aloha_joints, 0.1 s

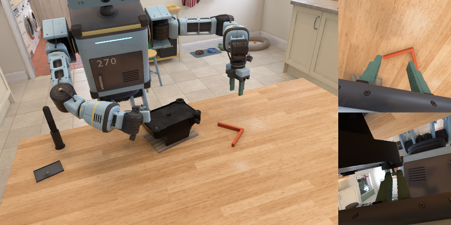R joints 86 5 -86 60 135 -99 74, 358 48 913, -88 32 -34, -34 -94 -1, 11. L joints 95 82 -78 103 -93 87 -59, 418 500 952, 0 1 -100, 98 18 0, 51. Torso joints 454. Base. Camera 1402 -84 1550, -82 21 -53, 29 95 -7
[1.662, 1.430, -1.361, 1.793, -1.622, 1.520, -1.034, 0.47, 1.502, 0.087, -1.508, 1.045, 2.360, -1.730, 1.299, 0.10, 0.454, 0.000, 0.000, 0.000]

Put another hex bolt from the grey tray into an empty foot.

[1.661, 1.434, -1.361, 1.798, -1.624, 1.513, -1.033, 0.47, 1.500, 0.086, -1.508, 1.041, 2.359, -1.731, 1.297, 0.00, 0.454, 0.000, 0.000, 0.000]
